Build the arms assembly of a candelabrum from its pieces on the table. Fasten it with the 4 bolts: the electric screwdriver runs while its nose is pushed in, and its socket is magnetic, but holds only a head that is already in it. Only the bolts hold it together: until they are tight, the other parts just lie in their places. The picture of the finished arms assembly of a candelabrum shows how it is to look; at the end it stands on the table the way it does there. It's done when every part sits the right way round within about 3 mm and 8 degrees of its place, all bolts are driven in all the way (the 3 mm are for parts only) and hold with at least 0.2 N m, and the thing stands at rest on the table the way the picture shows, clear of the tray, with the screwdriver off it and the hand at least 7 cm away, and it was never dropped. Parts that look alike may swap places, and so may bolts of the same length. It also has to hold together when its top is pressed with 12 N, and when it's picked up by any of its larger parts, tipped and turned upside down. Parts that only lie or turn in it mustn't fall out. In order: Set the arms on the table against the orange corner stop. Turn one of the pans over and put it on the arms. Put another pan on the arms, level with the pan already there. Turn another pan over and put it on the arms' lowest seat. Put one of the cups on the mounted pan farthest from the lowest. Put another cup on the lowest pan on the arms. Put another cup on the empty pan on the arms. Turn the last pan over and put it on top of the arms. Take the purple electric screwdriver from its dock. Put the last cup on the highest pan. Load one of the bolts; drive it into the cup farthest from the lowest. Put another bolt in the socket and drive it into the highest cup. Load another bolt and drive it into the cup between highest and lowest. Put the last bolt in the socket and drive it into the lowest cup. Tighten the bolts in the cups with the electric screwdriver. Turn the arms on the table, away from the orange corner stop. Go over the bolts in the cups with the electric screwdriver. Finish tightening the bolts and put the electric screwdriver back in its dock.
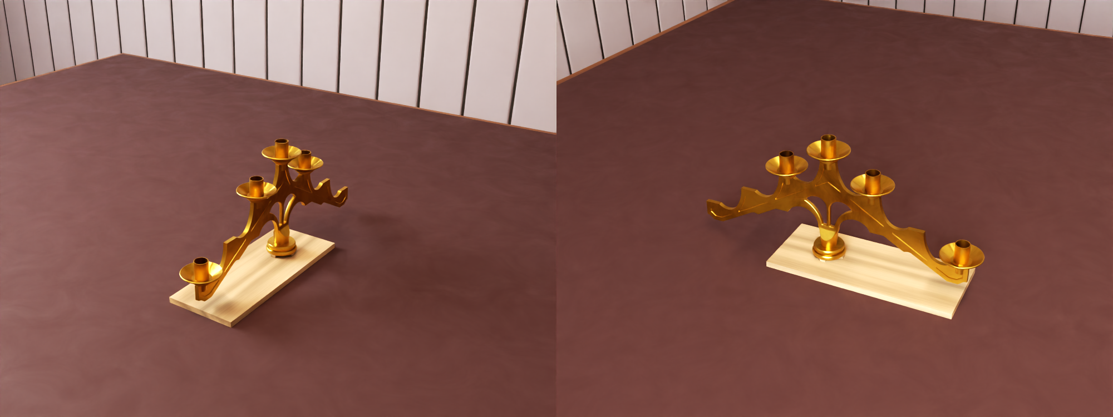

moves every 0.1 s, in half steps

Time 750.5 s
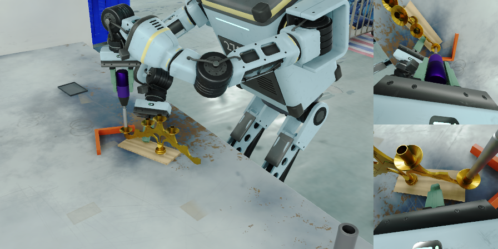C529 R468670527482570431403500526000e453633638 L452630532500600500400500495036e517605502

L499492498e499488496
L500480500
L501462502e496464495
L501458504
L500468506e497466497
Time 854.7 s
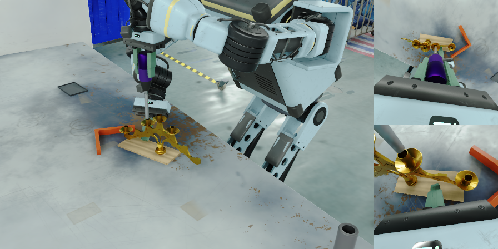C529 R467669527482571432403500526000e455637638 L469612519500600500420500560036e531578478

hold
L501494502
L503506503
L501500502
L501500502
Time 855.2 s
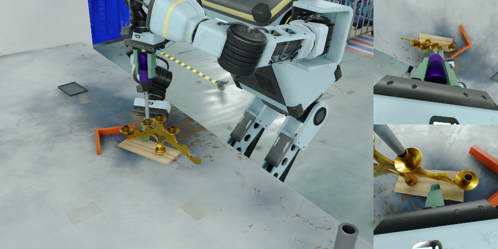C529 R467669527482571432403500526000e455636639 L470612520501600500420500561036e531579478

hold
L498500501
hold
L500500500
hold
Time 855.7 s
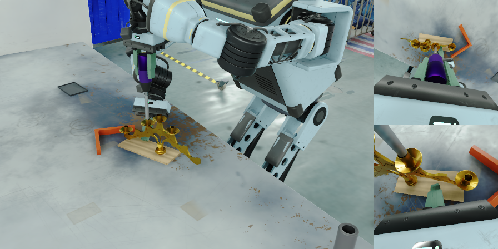C529 R467669527482571432403500526000e455636638 L469613520501600500420500561036e531579478

hold
L500500500
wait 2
L502502499
hold
L500502500
